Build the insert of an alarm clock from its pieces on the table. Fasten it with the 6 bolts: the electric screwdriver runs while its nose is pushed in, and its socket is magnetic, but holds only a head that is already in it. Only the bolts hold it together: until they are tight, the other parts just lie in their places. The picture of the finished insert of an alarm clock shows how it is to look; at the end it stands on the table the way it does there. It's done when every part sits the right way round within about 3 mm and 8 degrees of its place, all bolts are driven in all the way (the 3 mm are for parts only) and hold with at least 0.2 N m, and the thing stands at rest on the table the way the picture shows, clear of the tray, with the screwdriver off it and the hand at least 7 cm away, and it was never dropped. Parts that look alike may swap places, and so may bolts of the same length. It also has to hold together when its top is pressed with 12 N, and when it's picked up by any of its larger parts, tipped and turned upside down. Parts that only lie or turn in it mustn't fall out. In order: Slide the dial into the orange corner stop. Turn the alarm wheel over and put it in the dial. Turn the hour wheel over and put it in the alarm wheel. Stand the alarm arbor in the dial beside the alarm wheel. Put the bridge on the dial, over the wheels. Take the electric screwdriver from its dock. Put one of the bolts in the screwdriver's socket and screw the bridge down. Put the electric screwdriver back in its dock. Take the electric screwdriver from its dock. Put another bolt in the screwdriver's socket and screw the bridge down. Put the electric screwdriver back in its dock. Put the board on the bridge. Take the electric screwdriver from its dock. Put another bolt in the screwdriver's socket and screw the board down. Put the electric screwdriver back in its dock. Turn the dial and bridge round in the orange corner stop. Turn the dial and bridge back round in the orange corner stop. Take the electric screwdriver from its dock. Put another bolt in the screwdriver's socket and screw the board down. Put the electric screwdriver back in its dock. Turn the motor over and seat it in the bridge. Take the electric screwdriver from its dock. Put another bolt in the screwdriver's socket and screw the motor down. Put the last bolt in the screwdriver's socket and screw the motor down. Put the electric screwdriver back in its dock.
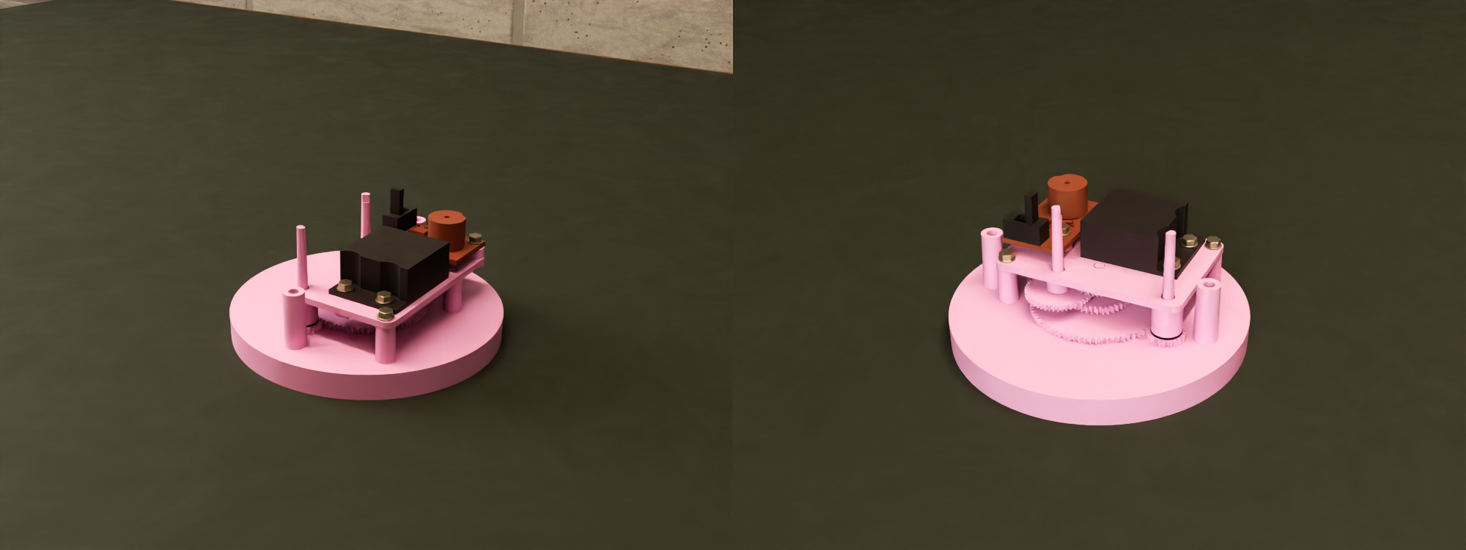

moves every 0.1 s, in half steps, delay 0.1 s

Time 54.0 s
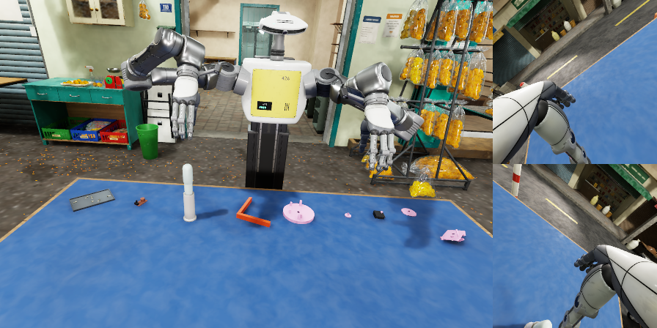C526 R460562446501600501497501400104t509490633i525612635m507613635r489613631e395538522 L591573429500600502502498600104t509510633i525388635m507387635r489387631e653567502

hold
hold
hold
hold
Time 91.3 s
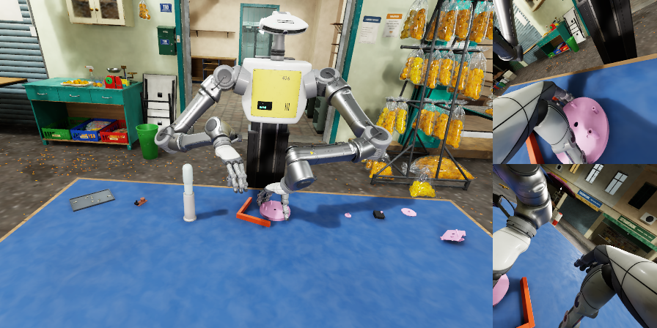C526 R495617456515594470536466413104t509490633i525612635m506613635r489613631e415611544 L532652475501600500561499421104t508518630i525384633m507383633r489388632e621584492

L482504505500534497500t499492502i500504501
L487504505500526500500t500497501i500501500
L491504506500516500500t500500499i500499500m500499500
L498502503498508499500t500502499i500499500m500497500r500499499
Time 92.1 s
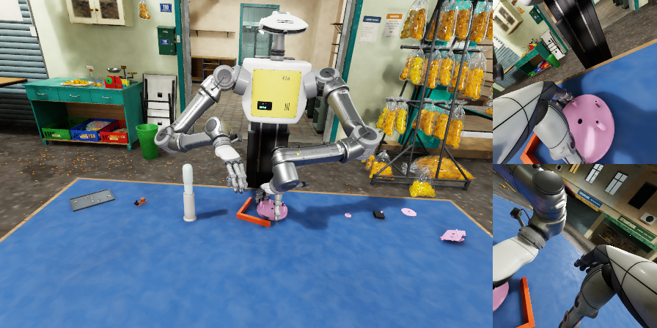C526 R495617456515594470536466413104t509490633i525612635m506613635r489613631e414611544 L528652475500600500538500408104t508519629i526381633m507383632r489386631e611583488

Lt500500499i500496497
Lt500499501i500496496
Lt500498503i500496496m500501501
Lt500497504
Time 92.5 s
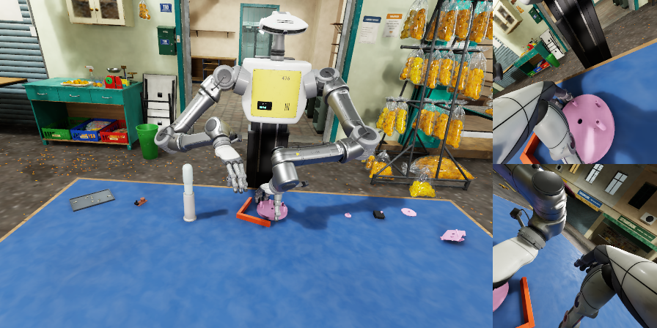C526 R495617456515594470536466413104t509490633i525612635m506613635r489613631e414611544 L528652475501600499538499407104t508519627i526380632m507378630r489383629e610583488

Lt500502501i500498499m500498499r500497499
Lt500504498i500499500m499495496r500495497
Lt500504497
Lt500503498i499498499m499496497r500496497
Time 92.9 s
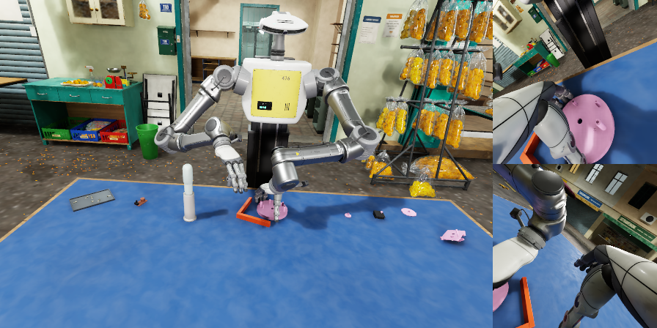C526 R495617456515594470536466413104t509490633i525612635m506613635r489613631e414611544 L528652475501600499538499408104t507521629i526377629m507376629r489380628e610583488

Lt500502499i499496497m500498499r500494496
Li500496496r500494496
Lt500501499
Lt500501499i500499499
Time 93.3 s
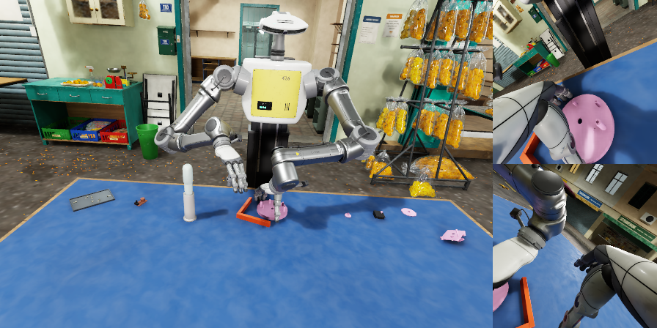C526 R495617456515594470536466413104t509490633i525612635m506613635r489613631e414611544 L528652475501600499538499408104t507524627i525374626m506373626r488374623e610583488

hold
hold
Lt500501500
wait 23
L507498505e500492497
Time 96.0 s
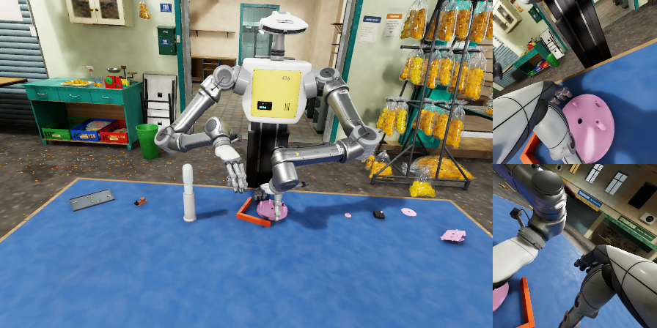C526 R495617456515594470536466413104t509490633i525612635m506613635r489613631e414611544 L528652475501600499538499408104t507525626i525373625m507373626r488372622e610583488

L513496509
L521494512
L529494518t500501499r500501500
L532492520t500497501i500503503m500504503r500504503
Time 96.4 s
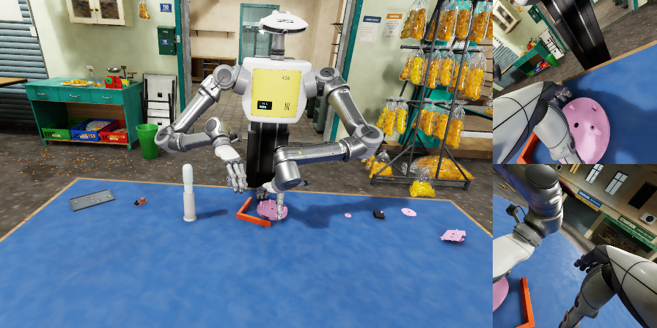C526 R495617456515594470536466413104t509490633i525612635m506613635r489613631e415611545 L531652477501600499538499407104t507525626i525373625m507373626r488372622e613582488

L532494520t501493502i500507505m500507505r500507505
L527498517t501490504i500510507m500510507r500510507
L522500513t501489505i500511506m500511506r500511507
L519500511t500496503i500511505m500511504r500511504
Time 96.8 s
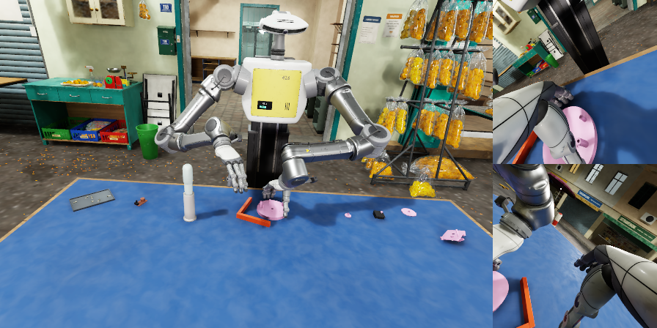C526 R495617456515594470536466413104t509490633i525612635m506613635r489613631e415611545 L537651481501600499538498408104t508519628i525380631m506381632r489381628e621581490

L518500513t499506497i500511503m500511502r500511502
L518498513t499511495i500511502m500511501r500511500
L516498511t499511495m500506501r500506500
L510500507i500505500m500506500r500501500
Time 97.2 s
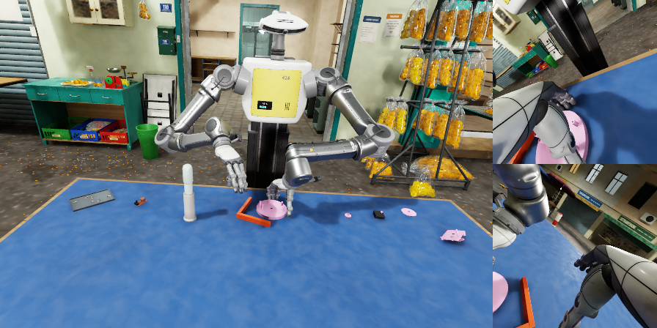C526 R495617456515594470536466413104t509490633i525612635m506613635r489613631e415611545 L541651483501600499538499407104t507523627i525395636m506395635r489394631e625581492

L500500503t500499500i500499500m500501500r500501500
L488500496t500494502i500500501
L477498491t500494502
L474500489t500496501i500501500r500502500
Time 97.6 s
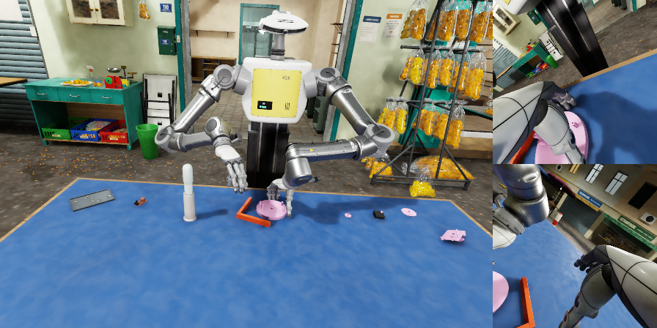C526 R495617456515594470536466413104t509490633i525612635m506613635r489613631e415611545 L540651483501600499538499407104t507524627i525396636m507396635r489395631e625582492

L474500492t499499500
L479500492t499499500
L481500492t499499501
L486500492t499499501r500502501
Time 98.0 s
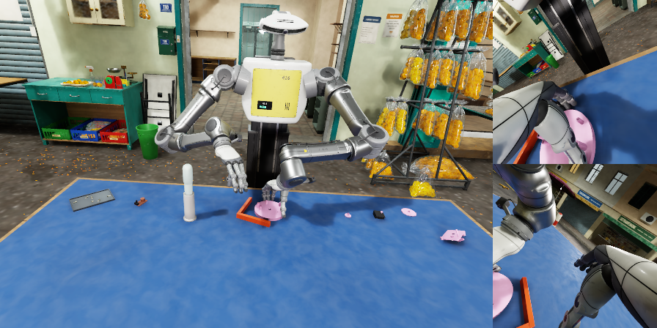C526 R495617456515594470536466413104t509490633i525612635m506613635r489613631e415611545 L535651480501600500538499407104t507523626i525397636m507396635r489396631e619582490

L491500496t499499501
L494500498
Lr500501500
L499502502
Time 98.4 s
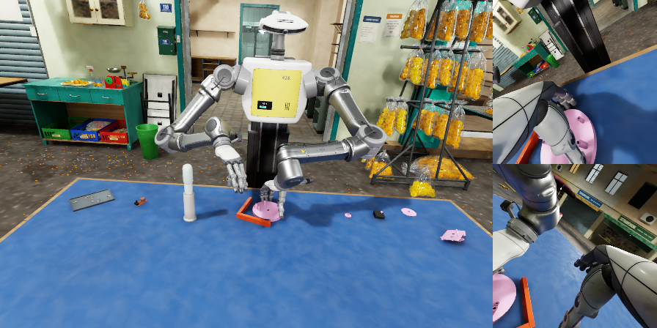C526 R495617456515594470536466413104t509490633i525612635m506613635r489613631e415611545 L533651479501600499538499407104t507524627i525397636m507396635r489396631e616582489

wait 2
Lt500498501
Lt500498501
Lt500498501
Lt500498501
Lt500498501
Lt500498501
Lt500498501
Lt500498501
Lt500498501
Lt500498501
Lt500498501
Lt500498501
Lt500498501
Lt500498501
Lt500498501
Lt500498501
Lt500498501
Lt500498501
Lt500498501
Lt500498501
Lt500498501
Lt500498501
Lt500498501
Lt500498501
Lt500498501
Lt500498501
Lt500498501
Lt500498501
Lt500498501
Lt500498501
Lt500498501
Lt500498501
Lt500498501
Lt500498501
Lt500498501
Lt500498501
Lt500498501
Lt500498501
Lt500498501
Lt500498501
Lt500498501
Lt500498501
Lt500498501
Lt500498501
Lt500498501
Lt500498501
Lt500498501
Lt500498501
Lt500498501
Lt500498501
Lt500498501
Lt500498501
Lt500498501
Lt500498501
Lt500498501
Lt500498501
Lt500498501
Lt500498501
Lt500498501
Lt500498501
Lt500498501
Lt500498501
Lt500498501
Lt500498501
Lt500498501
Lt500498501
Lt500498501
Lt500498501
Lt500498501
Lt500498501
Lt500498501
Lt500498501
Lt500498501
Lt500498501
Lt500498501
Lt500498501
Lt500498501
Lt500498501
Lt500498501
Lt500498501i500498500m500498500r500499500
L502500501t500499500i500490496m500489497r500491498
Lt500501500i500481493m499486496r500487496
L500500503498500499500t500500499i500480491m500481493r500481493
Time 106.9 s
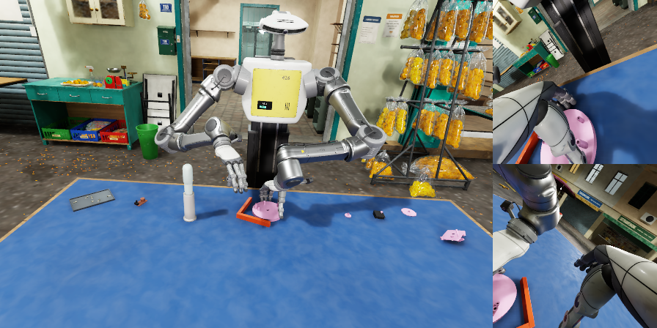C526 R495617456515594470536466413104t509490633i525612635m506613635r489613631e415611545 L533651479501600499538499408104t507524626i525391634m507390634r489391630e616582489

Lt500501499i500487494m500487494r500486494
L502498504t500501498m500492496r500491496
L508498503t500500499
L514498505t500499501
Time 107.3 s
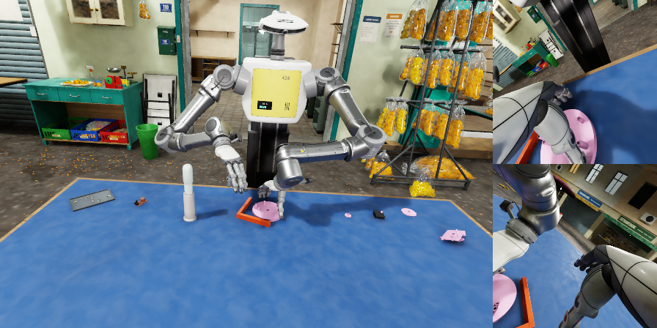C526 R495617456515594470536466413104t509490633i525612635m506613635r489613631e415611545 L533651479501600499538498407104t507525625i525374627m507374627r489374624e616582489

L520496507
L525498510
L529498511
L530498509
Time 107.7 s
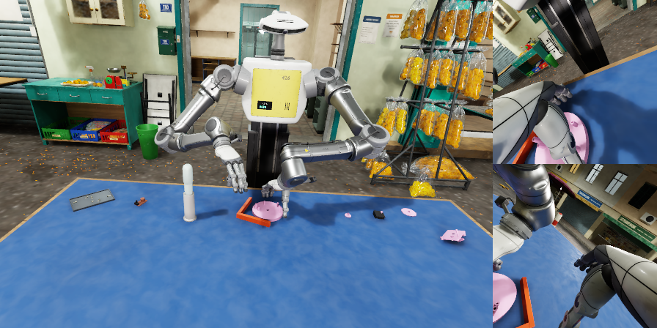C526 R495617456515594470536466413104t509490633i525612635m506613635r489613631e415611545 L537651481501600498538498408104t507524626i525374627m507374627r489374623e620582490

L526498508t500497501i500504503m500503503r500504503e519492501
L518500505t501493503i500507505m500506505r500507505
L509500504t501490504i500510506m500510506r500510506
L504498501t501490505i500511506m500511506r500511505
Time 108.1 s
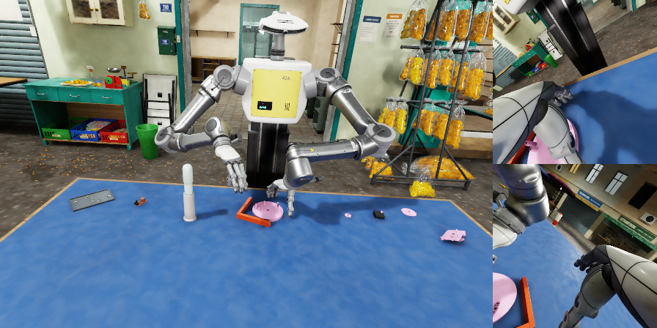C526 R495617456515594470536466413104t509490633i525612635m506613635r489613631e414611544 L542651482501600498538498408104t508520628i525379630m506378631r489379627e625581491

Li500511504m500511504r500511503
L502500501t500497502i500512503m500511502r500511502
Lt500502499i500511501m500511500r500507501
Lt500500501i500505500m500506500r500506500
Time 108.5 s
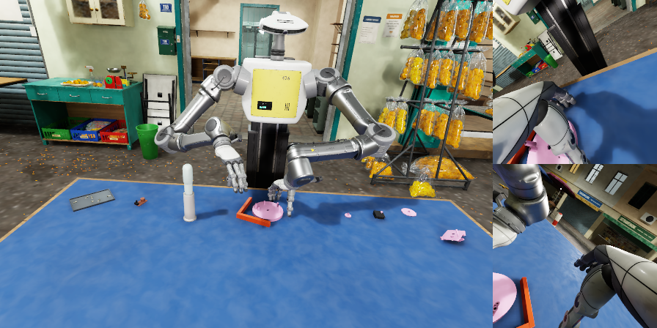C526 R495617456515594470536466413104t509490633i525612635m506613635r489613631e414611544 L542651482501600499538498408104t509512632i525394636m506390635r489393631e625581492

Lt500496501i500503499m500505500r500504500
L500500503498500499500t501492502i500502499m500505500r500504500
Lt501490502i500502500
L500502500t501492501
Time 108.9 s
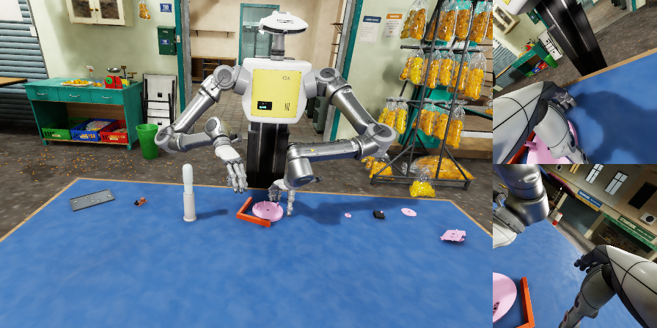C526 R495617456515594470536466413104t509490633i525612635m506613635r489613631e415611544 L542651482501600499538498407093t509507633i525399635m506396635r489398631e625581492

L500502500t501494501m500503501
Lt501496500
L502500501t500497500i500502500
Lt500498500
Lt500498500i500502500m500504500
Lt500500499i500498500m500503500
Lt500501500i500498500
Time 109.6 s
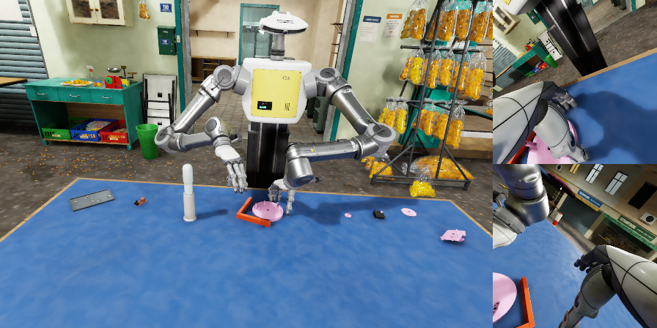C526 R495617456515594470536466413104t509490633i525612635m506613635r489613631e415611544 L542651482501600499538498407082t511498634i525400635m507398635r489399631e625581492

Lm500503501
L500500500
L496500499
L490502500m499504501
L482502497
L478502497
